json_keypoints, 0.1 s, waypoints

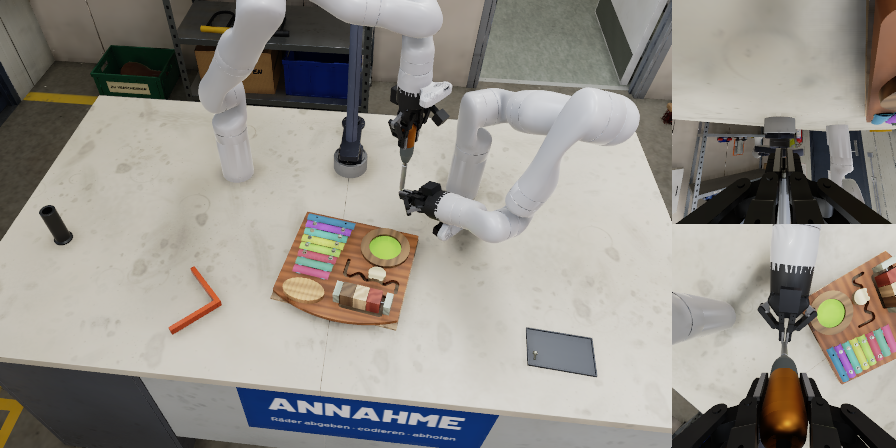R 171 152 273, 1 2 -100, 77 -64 -1, 34. L 187 168 88, -64 -64 -43, 71 -71 0, 4. Camera 1191 87 1103, -65 -7 -75, -11 99 0
{"right": {"points": [170.1, 149.3, 392.5, 150.5, 169.1, 272.7, 191.9, 134.2, 272.4]}, "left": {"points": [264.2, 244.0, 138.8, 195.6, 159.1, 87.6, 178.8, 175.9, 87.7]}}

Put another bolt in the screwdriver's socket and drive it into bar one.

{"right": {"points": [171.4, 151.4, 385.7, 163.6, 158.4, 265.7, 178.9, 145.4, 265.6]}, "left": {"points": [263.1, 244.1, 140.3, 193.2, 160.5, 88.9, 178.7, 175.1, 88.9]}}
